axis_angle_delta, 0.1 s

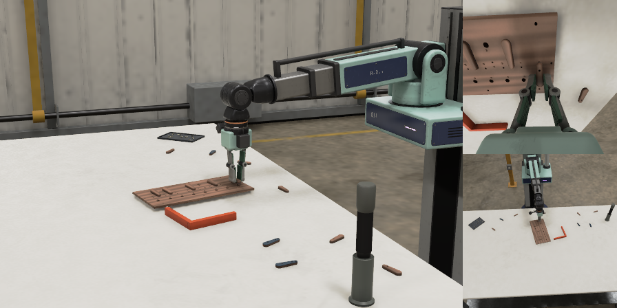R 650 48 41, 0 0 -100, -98 -19 0, 14. Base. Camera 1272 1816 601, -31 -91 -26, -95 33 -1

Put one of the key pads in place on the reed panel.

position: 0.0 0.0 -0.2; gripper: 0.0
base: 0.0 0.0 0.0
